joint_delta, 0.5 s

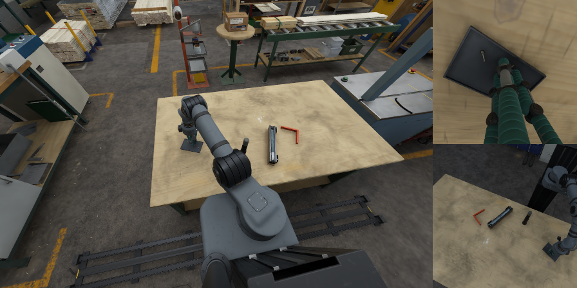R joints -26 8 76 67 -12 44 -47, 634 213 19, 0 0 -100, 81 -58 0, 17. Torso joints 824. Base. Camera 10 156 886, 55 -10 -83, -18 -98 0

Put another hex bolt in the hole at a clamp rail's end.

R501499509492501498501500 B500500500
